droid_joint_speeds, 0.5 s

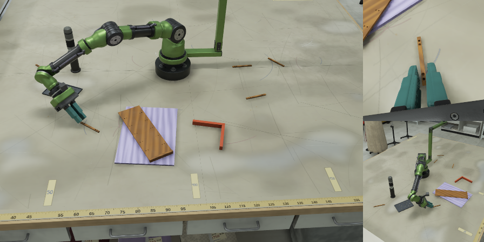R joints 56 70 -18 50 19 115 8, 357 -393 33, 45 60 -66, 80 -60 0, 15. Camera 1506 -97 1079, -73 7 -68, 8 100 2

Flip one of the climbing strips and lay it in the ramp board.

[0.01, 0.04, 0.01, 0.00, 0.02, -0.04, -0.01, 1.00]
